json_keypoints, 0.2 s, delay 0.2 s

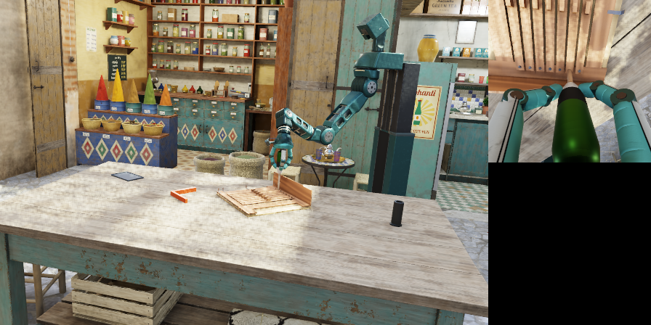R 556 213 137, 3 -2 -100, -13 -99 1, 24, tips 0 -19 151, 18 11 151, -18 10 151. Base. Camera 1077 2058 605, -18 -96 -23, -98 17 5
{"arm": {"points": [552.2, 214.7, 257.0, 559.1, 234.4, 136.9, 553.3, 191.0, 137.4], "thumb": [0.0, -18.9, 150.8], "index": [18.3, 10.6, 150.8], "middle": [-17.7, 10.2, 150.8]}, "base": [0.0, 0.0, 0.000]}

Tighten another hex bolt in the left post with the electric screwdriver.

{"arm": {"points": [552.4, 214.0, 249.6, 558.2, 226.2, 129.5, 554.4, 197.7, 129.8], "thumb": [2.0, 3.2, 138.8], "index": [-17.6, -6.4, 124.8], "middle": [16.4, 3.2, 130.6]}}
